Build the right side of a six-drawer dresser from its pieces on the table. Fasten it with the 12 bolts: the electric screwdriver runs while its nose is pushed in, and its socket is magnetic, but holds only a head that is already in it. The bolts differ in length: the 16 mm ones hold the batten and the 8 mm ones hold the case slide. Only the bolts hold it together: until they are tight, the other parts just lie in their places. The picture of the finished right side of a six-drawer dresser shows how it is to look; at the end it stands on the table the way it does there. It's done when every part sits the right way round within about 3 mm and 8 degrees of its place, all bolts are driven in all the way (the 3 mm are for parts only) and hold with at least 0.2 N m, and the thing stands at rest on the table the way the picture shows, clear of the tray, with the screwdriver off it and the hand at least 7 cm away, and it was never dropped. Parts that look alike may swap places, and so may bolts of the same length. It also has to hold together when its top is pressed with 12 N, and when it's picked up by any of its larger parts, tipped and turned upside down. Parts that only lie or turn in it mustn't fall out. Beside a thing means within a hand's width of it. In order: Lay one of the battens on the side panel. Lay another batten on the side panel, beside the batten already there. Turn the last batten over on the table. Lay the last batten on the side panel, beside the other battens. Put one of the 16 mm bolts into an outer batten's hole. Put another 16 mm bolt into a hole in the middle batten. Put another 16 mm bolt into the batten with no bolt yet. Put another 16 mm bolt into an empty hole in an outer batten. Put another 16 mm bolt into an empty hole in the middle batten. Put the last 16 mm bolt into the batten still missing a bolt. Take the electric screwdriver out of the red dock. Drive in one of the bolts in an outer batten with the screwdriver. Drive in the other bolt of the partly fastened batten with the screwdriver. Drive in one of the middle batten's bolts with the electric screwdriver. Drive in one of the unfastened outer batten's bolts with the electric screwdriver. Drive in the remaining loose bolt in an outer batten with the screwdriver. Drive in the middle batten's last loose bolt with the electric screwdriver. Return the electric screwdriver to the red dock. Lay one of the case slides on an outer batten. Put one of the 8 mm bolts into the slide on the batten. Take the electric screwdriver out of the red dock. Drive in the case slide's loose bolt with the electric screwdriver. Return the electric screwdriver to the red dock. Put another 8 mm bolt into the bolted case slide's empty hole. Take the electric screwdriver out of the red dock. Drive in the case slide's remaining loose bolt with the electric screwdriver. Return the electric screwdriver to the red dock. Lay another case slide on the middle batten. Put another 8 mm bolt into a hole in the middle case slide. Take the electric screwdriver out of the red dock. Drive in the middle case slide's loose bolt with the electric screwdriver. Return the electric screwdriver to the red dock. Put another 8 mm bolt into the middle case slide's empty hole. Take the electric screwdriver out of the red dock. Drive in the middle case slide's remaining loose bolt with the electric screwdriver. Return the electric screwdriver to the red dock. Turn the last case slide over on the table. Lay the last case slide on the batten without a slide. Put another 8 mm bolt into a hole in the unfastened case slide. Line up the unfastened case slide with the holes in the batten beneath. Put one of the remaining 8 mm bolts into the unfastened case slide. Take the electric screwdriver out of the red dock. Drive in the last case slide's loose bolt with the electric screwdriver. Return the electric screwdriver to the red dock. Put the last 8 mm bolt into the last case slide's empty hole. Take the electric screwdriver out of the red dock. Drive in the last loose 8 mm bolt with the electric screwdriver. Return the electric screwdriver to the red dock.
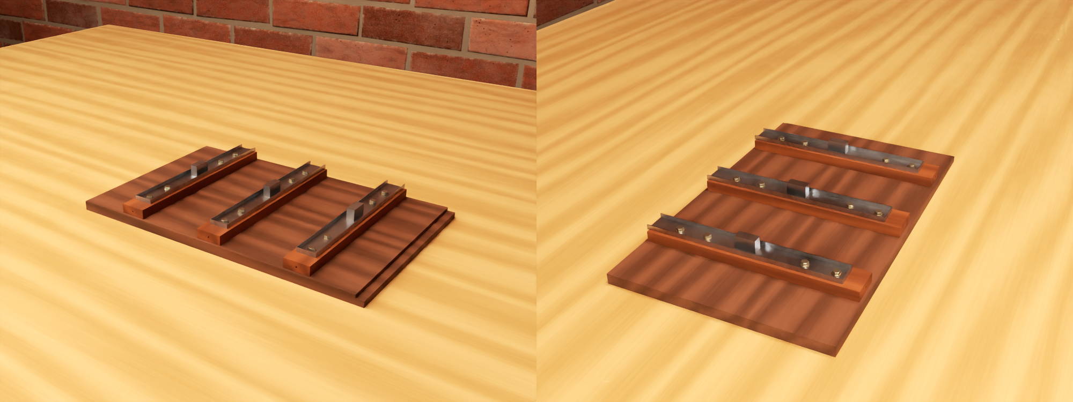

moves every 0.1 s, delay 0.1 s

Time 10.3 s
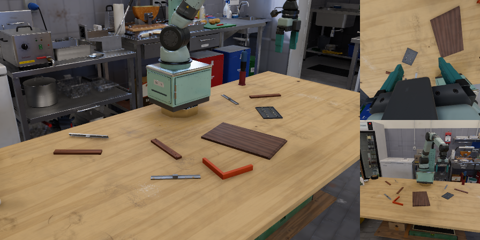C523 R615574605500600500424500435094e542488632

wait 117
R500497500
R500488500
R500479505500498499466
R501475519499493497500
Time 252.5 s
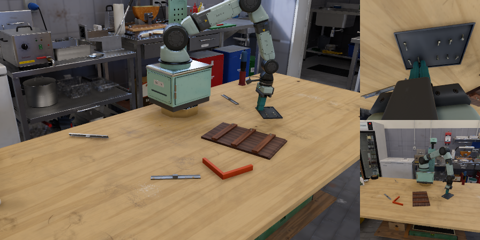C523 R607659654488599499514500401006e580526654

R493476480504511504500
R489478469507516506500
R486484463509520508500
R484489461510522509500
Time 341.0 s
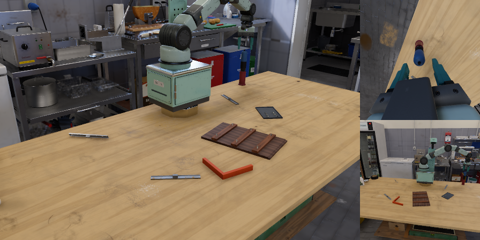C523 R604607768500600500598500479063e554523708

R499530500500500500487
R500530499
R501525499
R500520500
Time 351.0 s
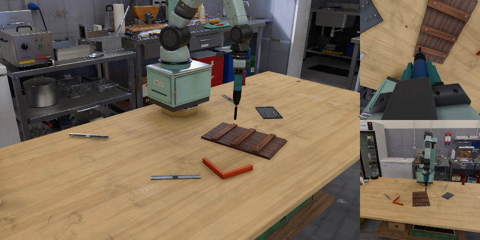C523 R565616598499600500485500401036e537487628

R500505499
hold
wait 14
R499499500
R498499500
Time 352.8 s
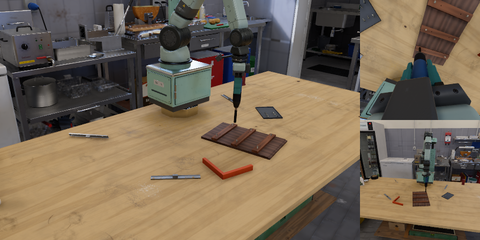C523 R565617598499600500485500401036e538487627

R497500500
R497500501
R498499501
R498499500
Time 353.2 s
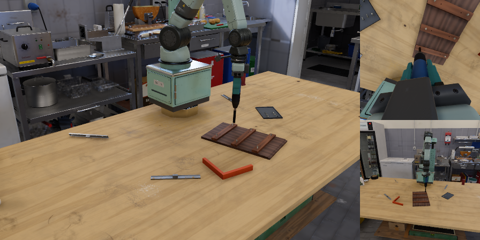C523 R564618598499600500485500401036e538487626

R497500500
R497500500
hold
R498499500
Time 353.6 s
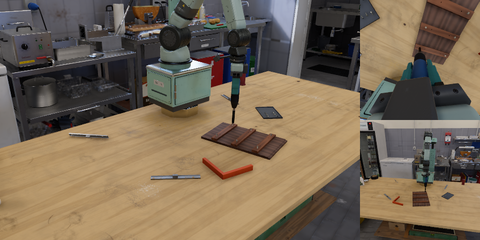C523 R563618598499600500485500401036e537487626

R498500500
hold
R500500500
R500500500
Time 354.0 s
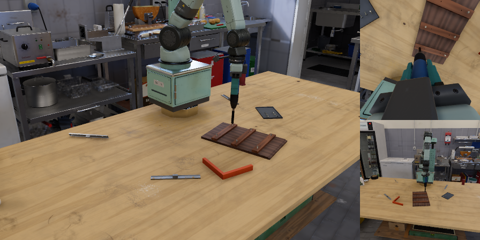C523 R563618598499600500485500401036e537487626

R500500500
R500500500
R500500500
R500500500
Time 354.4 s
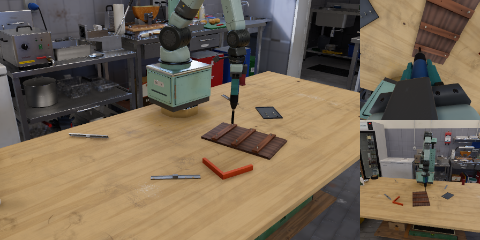C523 R563619598499600500485500401036e538487626

R500500500
R500500500
hold
hold
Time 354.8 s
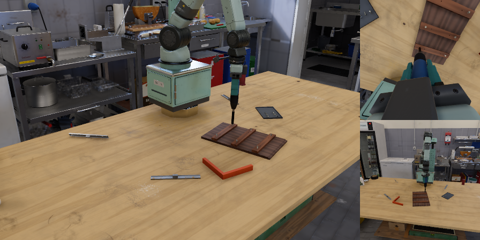C523 R563619598499600500485500401036e538488625

hold
hold
hold
R500501500
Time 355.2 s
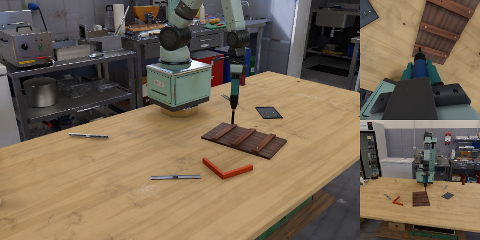C523 R563619598499600500485500401036e538488625

hold
R500502500
R500502500
hold
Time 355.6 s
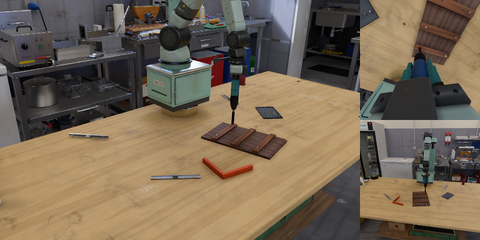C523 R563619598500600500485500401036e538488625

hold
R500502500
hold
R499502500
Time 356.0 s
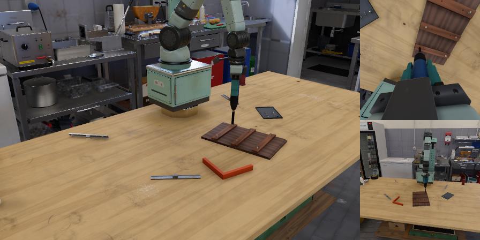C523 R563620598500600500485500401036e538488625

R499502500
hold
R500502501
R500503501
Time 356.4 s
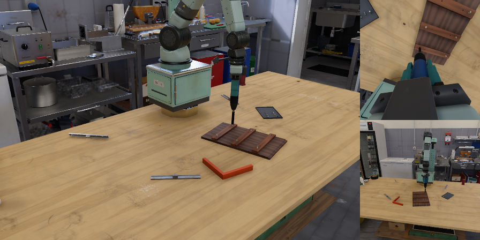C523 R563620598500600500485500401036e538488625

hold
hold
hold
hold
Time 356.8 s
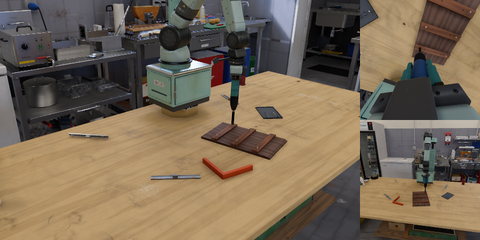C523 R563620598500600500485500401036e539488625

hold
hold
R499503500
hold
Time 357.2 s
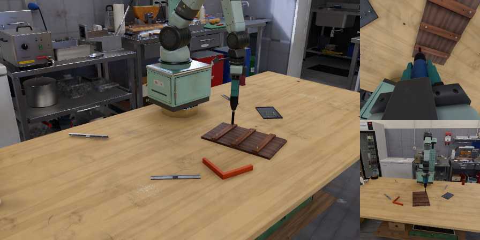C523 R563620598500600500485500401036e539488625

hold
hold
hold
hold
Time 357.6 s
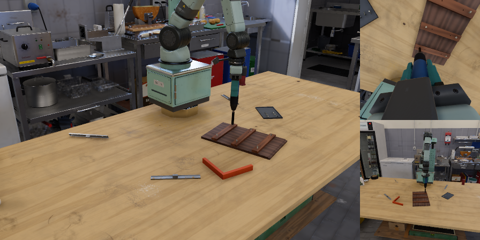C523 R563620598500600500485500401036e539488624

hold
R500503500
hold
hold
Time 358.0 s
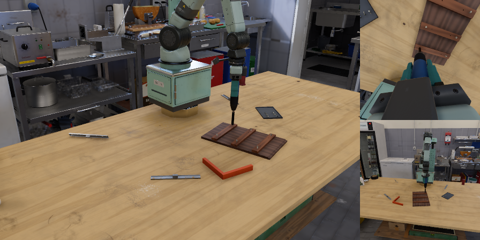C523 R563621598500600500485500401036e539488624

hold
hold
hold
hold
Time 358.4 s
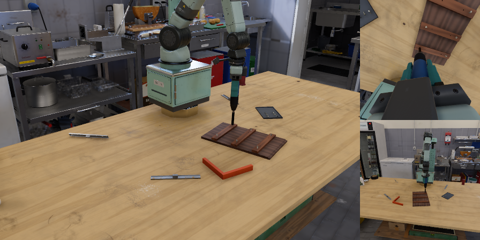C523 R563621598500600500485500401036e539488624

R499503501
hold
hold
R500502500
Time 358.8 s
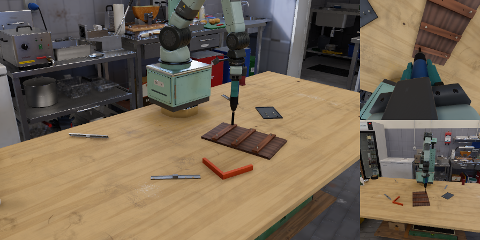C523 R563621598500600500485500401036e539488624

hold
hold
hold
R499503500
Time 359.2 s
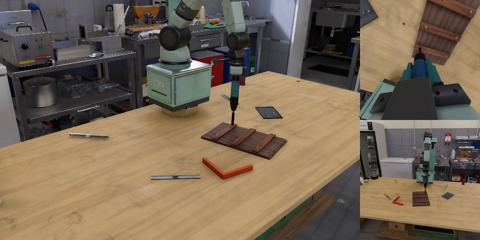C523 R563621598500600500485500401036e539489624

hold
hold
hold
hold
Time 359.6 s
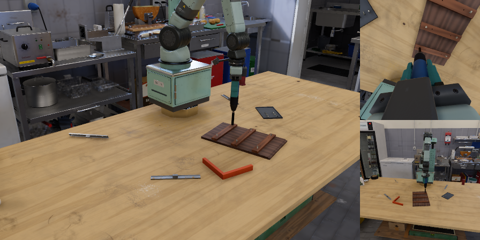C523 R563621598500600500485500401036e539489624

hold
R500503501
hold
hold
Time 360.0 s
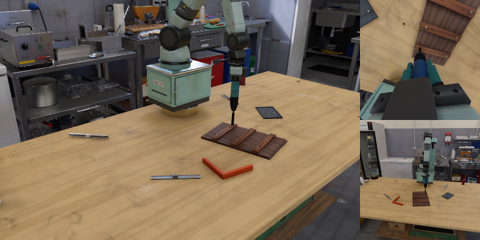C523 R563621598500600500485500401036e539489624

R499502500
hold
hold
R500503500
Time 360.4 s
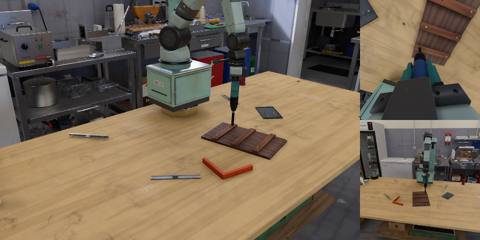C523 R563621598500600500485500401036e539489624

hold
hold
hold
hold
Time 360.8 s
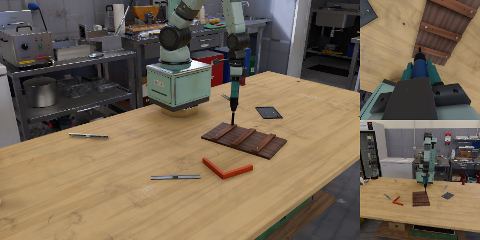C523 R563621598500600500485500401036e540489624

hold
R499503500
hold
hold
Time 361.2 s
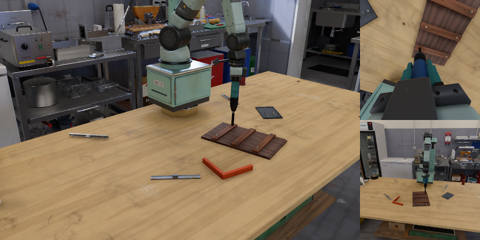C523 R563622598500600500485500401036e540489624

hold
hold
hold
hold
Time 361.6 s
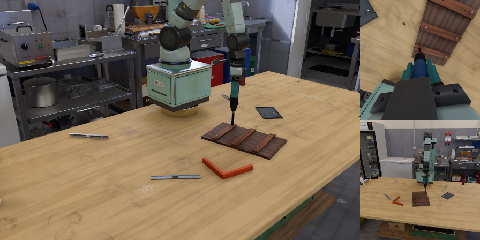C523 R563622598500600500485500401036e539489623

hold
hold
hold
hold
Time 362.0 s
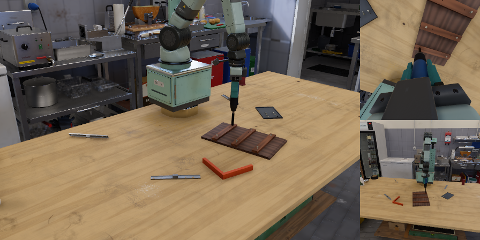C523 R563622598500600500485500401036e539489624

hold
R498502499502500500500
R496500495504500498500
R492501490508500495500
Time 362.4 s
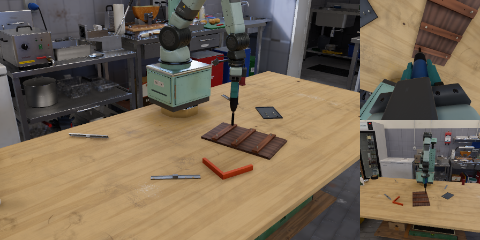C523 R562621597502600503485503401036e537489621

R488502486511501493500
R485505483513501491500
R484505482514500491500e471513458
R486505484513500492500
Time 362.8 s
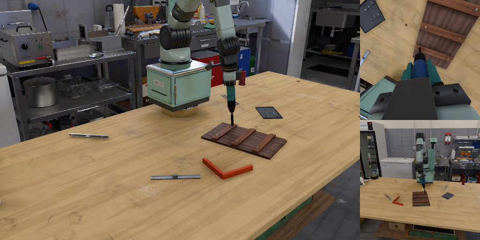C523 R557622590516596522486525404036e523492602

R489505488509500493500
R494502493506500496500
R499497498
R501496501
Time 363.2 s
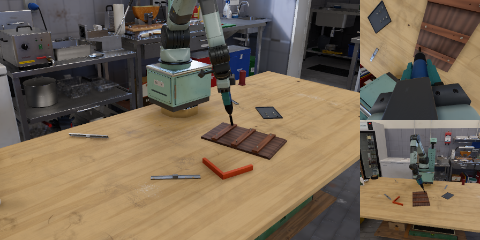C523 R554623587523592531488535407036e517496595

R500497501
hold
hold
hold
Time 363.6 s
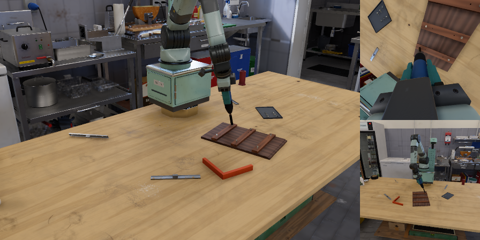C523 R554623587522592531488534407036e518495596

hold
hold
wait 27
R500495499499500500500
R499487498497500502500
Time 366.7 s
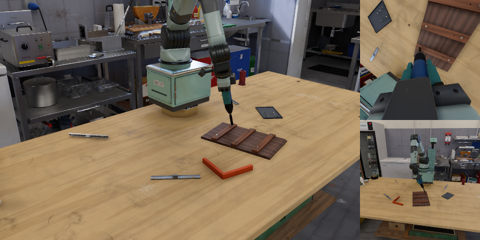C523 R554622587522592531488534407036e518494596

R495483492493500505500
R489485482489500509500
R486490476487500511500
R486494475486500510500
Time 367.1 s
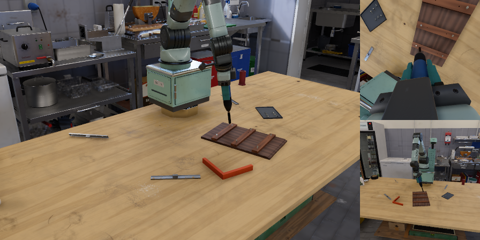C523 R551616582513597519486521403036e521489606

R488497477487500509500
R490500480489500508500
R492502484493500505500
R494503489497500502500
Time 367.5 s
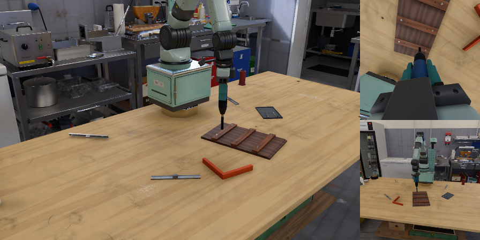C523 R546616573501600502484502401036e526488610

R495503493
hold
R499500499
hold
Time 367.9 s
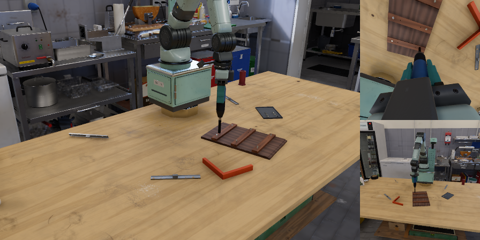C523 R544617570500600500484500401036e526489609

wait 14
R499499500
R498499500
R498499500500500501500
R498499500
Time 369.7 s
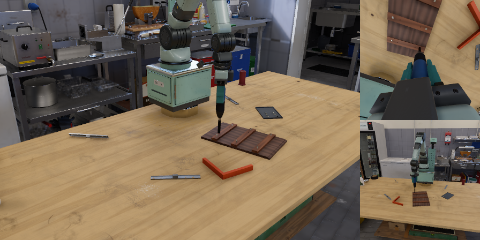C523 R544617570500600500484500401036e526489609

R498500500
R498500500
R498499501
R498499501
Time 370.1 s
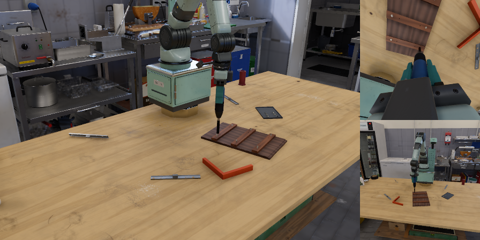C523 R543618570499600500484500401036e526489609

R498499500
hold
R500500500
hold
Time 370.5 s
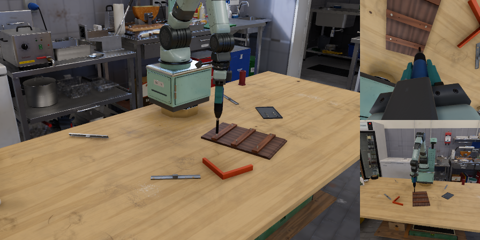C523 R542618570499600500484500401036e526489609

R500500500
R500500500
R500500500
R500500500
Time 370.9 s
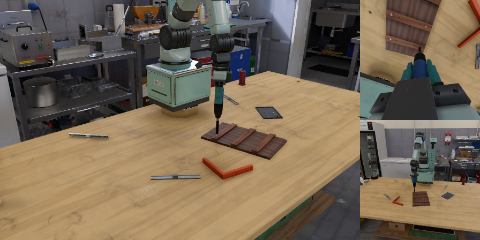C523 R542618570499600500484500401036e526490608

R500500500
hold
R500500500
hold
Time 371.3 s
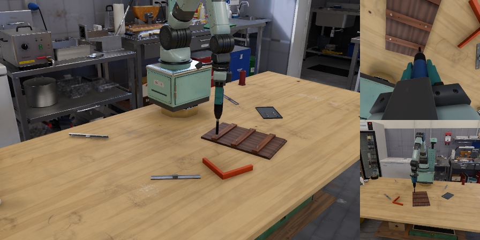C523 R542619570499600500484500401036e526490608

hold
hold
hold
hold
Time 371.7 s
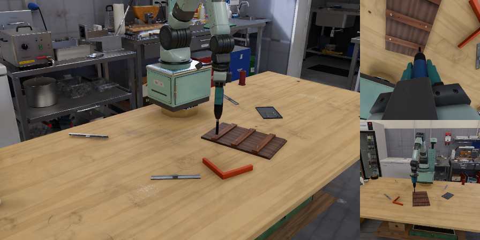C523 R542619570499600500484500401036e526490608

R500500500
R500501500
R500502500
R500503500
